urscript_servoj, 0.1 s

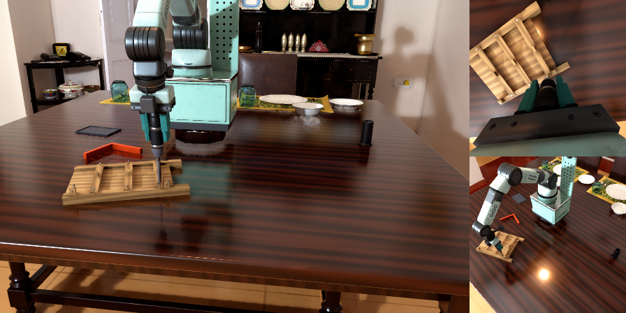R joints -4 54 0 78 1 60 2, 537 9 160, -20 1 -98, -1 100 1, 34. Camera 1436 313 429, -94 -12 -33, -13 99 1
servoj([-0.0629, 0.9357, 0.0017, 1.3665, 0.0221, 1.0409, 0.0361])
rq_move(164)

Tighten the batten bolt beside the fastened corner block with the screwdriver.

servoj([-0.0614, 0.9426, 0.0029, 1.3633, 0.0234, 1.0398, 0.0344])
rq_move(189)
